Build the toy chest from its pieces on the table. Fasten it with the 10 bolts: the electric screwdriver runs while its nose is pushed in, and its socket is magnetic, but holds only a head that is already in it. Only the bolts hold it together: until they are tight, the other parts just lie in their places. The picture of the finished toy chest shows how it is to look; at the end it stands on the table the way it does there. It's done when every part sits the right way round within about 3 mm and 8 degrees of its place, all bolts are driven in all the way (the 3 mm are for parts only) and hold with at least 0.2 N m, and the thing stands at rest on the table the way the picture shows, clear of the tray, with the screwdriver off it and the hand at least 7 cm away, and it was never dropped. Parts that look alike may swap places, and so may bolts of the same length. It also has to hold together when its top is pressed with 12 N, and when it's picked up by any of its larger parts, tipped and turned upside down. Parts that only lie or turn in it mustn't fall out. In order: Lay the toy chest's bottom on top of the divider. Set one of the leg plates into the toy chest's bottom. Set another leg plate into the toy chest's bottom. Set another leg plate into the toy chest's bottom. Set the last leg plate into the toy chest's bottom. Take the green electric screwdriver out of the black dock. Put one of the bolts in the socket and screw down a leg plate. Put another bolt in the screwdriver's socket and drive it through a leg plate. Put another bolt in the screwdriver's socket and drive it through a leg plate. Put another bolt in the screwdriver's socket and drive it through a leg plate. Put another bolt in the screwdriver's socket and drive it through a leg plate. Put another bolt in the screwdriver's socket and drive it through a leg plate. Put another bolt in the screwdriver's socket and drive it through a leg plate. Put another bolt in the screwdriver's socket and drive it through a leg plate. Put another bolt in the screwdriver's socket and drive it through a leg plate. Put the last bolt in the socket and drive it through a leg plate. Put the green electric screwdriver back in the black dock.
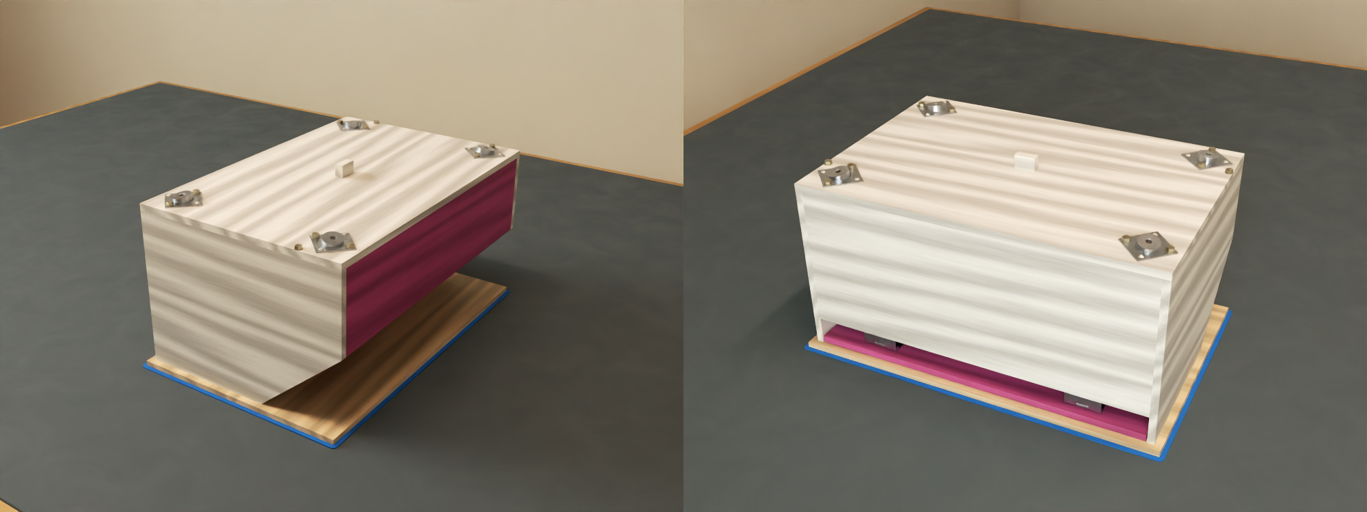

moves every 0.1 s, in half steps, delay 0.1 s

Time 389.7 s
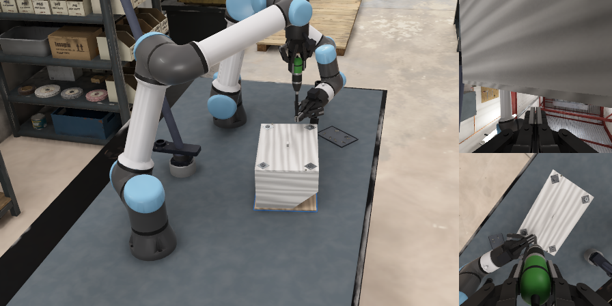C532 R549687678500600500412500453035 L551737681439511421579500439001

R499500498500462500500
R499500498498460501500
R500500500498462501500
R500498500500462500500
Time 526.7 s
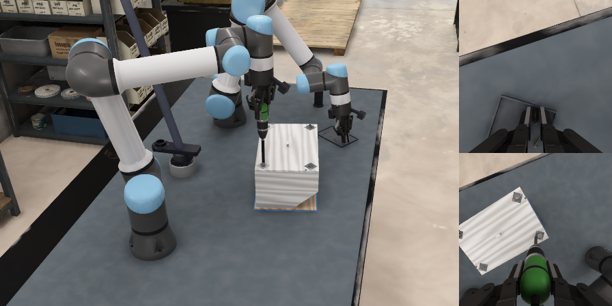C532 R516703627500600500439500421035 L603783715514598484440496420012

L500500500500500500494
L500500500500500500496
hold
hold
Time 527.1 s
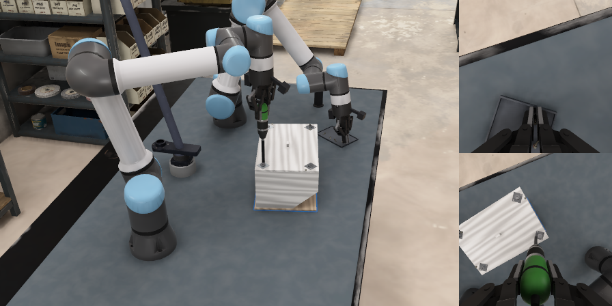C532 R516703627500600500439500421035 L603783715514598484440496420005

hold
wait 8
L499502503
L495502504501500502500
L494502505504500505500
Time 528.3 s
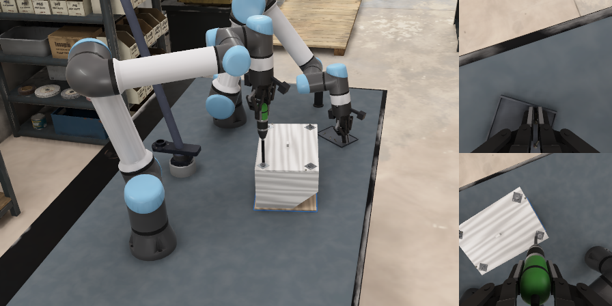C532 R516703627500600500439500421035 L602783716514598484440496420006

L495502503508500507500
L496502502510500513500
L498502501512500516500
L498504501512500516500
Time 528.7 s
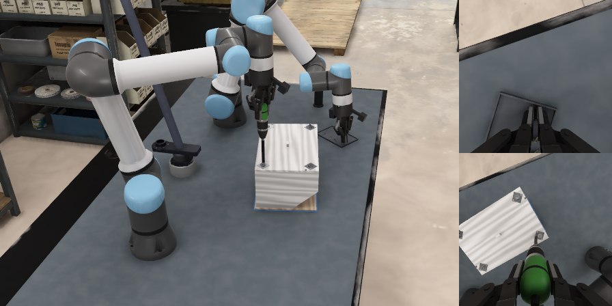C532 R516703627500600500439500421035 L602784716505600492440496420006

L496504502511500515500
L495504504507500510500
L494506505
L500500500
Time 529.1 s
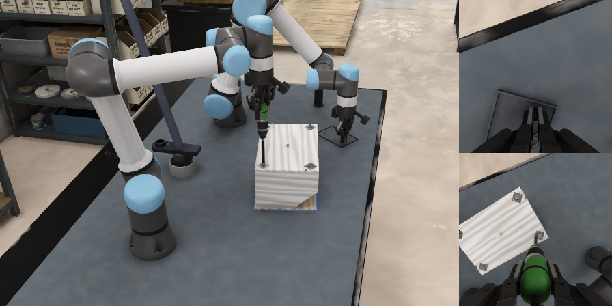C532 R516703627500600500439500421035 L601784717498600497440496420006

L502500499
L504502498
L502504499
hold
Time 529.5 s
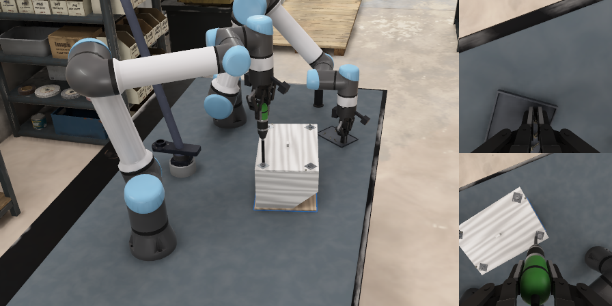C532 R516703627500600500439500421035 L601784717498600497440496420005

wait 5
L502502499500500500495
hold
hold
hold
hold
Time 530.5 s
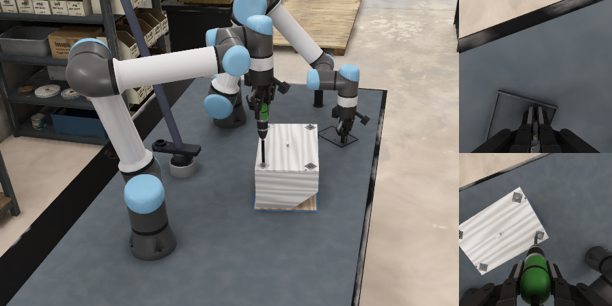C532 R516703627500600500439500421035 L601784717498600497440496420005

hold
hold
hold
hold
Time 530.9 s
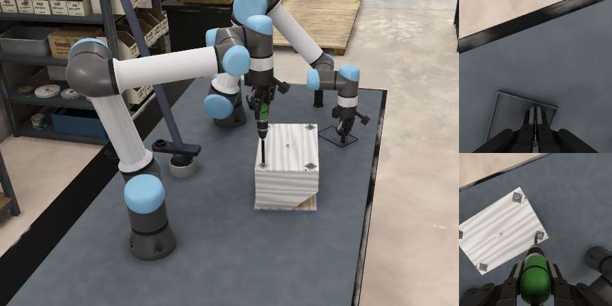C532 R516703627500600500439500421035 L601784717498600497440496420001

hold
hold
hold
hold
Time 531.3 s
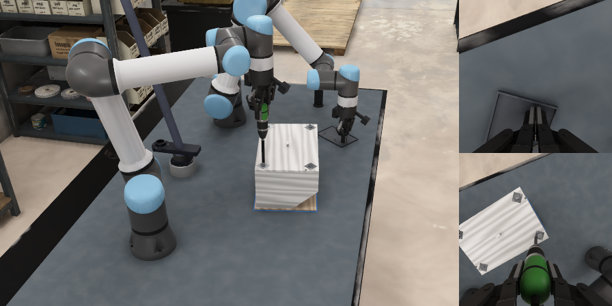C532 R516703627500600500439500421035 L601784717498600497440496420001

L500502500
hold
hold
hold
hold
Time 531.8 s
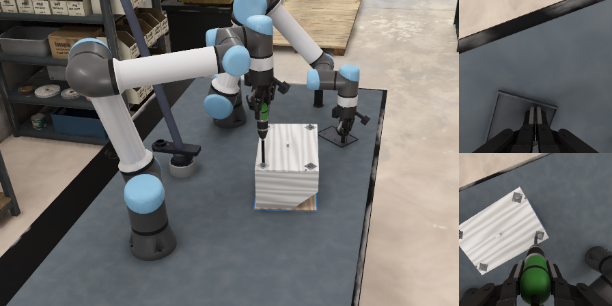C532 R516703627500600500439500421035 L601784717498600497440496420001

hold
hold
hold
hold
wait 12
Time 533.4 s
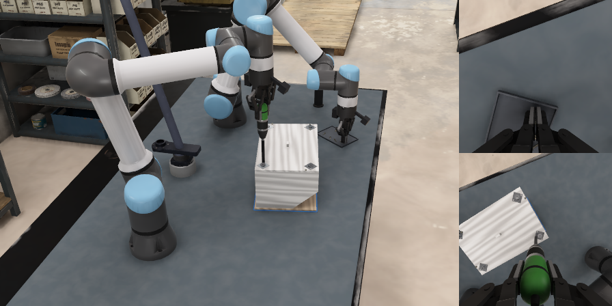C532 R516703627500600500439500421035 L601784717498600497440496420001

hold
hold
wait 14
L499498498498498501500
R500502500 L497486497497496503500
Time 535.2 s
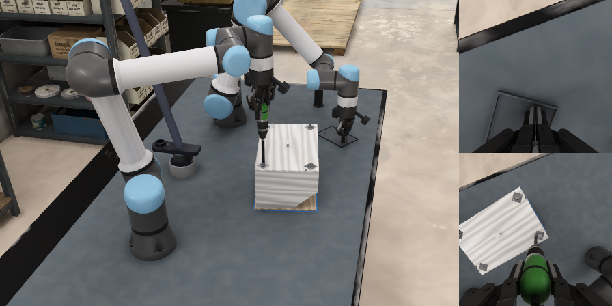C532 R516703627500600500439500421035 L601784716498600497441496420001

R498496501 L494470496493488508500
R498492501 L486452493485476516500
R500488500 L477440489479466525500
R500480500 L469432481474458534500
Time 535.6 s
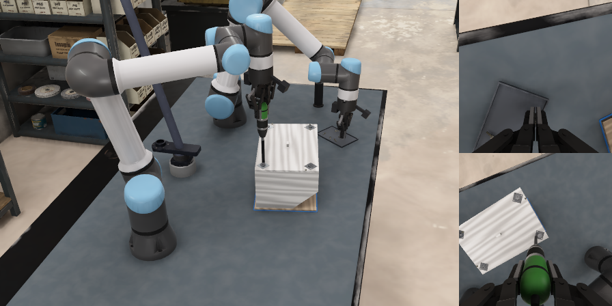C532 R516701627500600500439500421035 L598775715489598486455482412001

R502476504 L461430474472450544500
R504478509500498500500 L453432471473448550500
R511478519500496500500 L448436469472450555500
R519472531500490500500 L445440466476452557500
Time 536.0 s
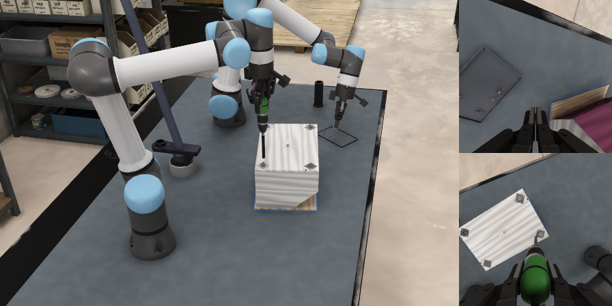C532 R517697630500600500440500420035 L588761709468586459500457410001

R528468546500484500500 L441442463479454563500
R536466558500478500500 L438444462480460567500
R542470567500474500500 L438450462484464569500
R544474570502470499500 L438454461485468571500
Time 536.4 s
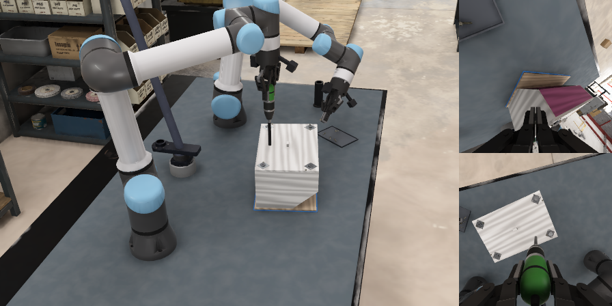C532 R524690641500600499454499411035 L575749701450559437547458423001

R547478573502466499500 L436458457487472572500
R549482572502466499500 L437462454490478573500
R549486572501468502500 L439466454490484569500
R549486572501468502500 L440472453491488557500
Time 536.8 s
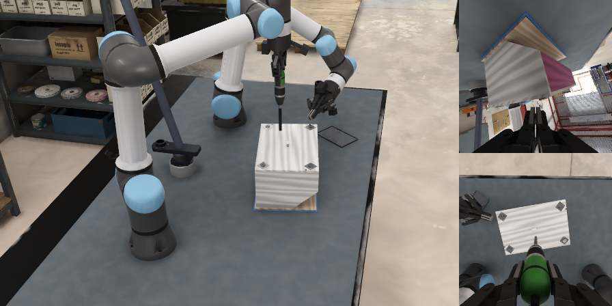C532 R535686657500600500477500403035 L561741691441526424576485436001

R545488569502472499500 L448478456493492541500
R539490566502476499500 L457486460497496526500
R533494557502482499500 L467494467498500514500
R527498543502488499500 L480498476
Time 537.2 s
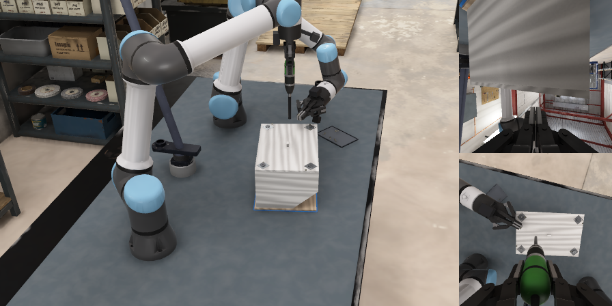C532 R544684671500600500495500400035 L552737683439511421579500439001

R518500529 L490500487
R512502516500498500500
R506502508
hold
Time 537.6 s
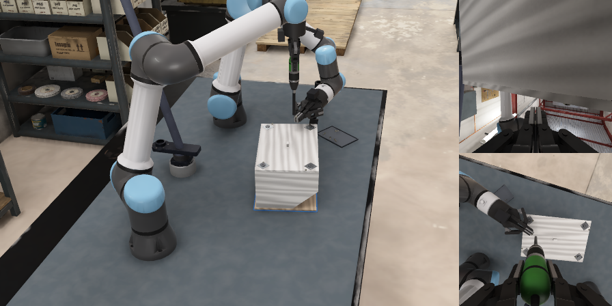C532 R546685676500600500498500400035 L550737681439511421579500439001

R500496500
hold
hold
hold
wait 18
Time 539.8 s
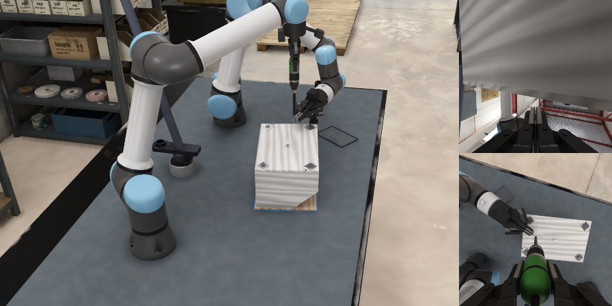C532 R546684676500600500498500400035 L550737681439511421579500439001

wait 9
R501498502
R503502505
R507506510
R509508514
R509508515
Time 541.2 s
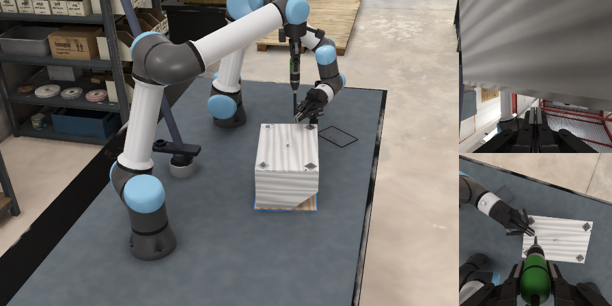C532 R548686678500600500498500400035 L550737681439511421579500439001

R507506510
R503504505 L500498500
hold
R500500500
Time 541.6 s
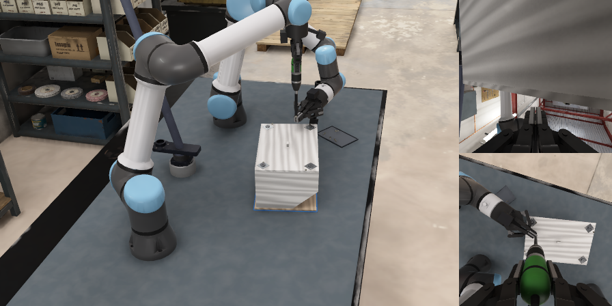C532 R549687679500600500498500400035 L550737681439511421579500439001

hold
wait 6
R500502500
R500506500500506500500
R500506500500522500500
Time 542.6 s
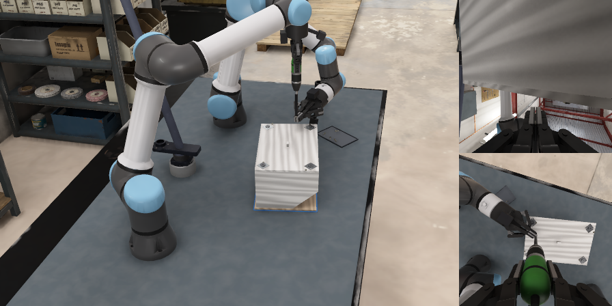C532 R549687679500600500497500400035 L550737681439511421579500439001

R500504500500534500500
R500500500500538500500
R500500500500540500500
R500502500500538500500
